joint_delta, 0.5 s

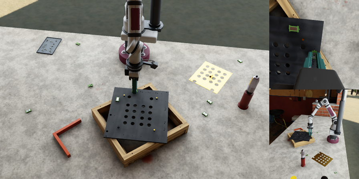R joints -9 26 123 -10 37 87, 324 51 83, -1 0 -100, -100 -3 1, 12. Camera 1135 170 966, -67 -10 -73, -15 99 0

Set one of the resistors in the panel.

R500498500499503499515
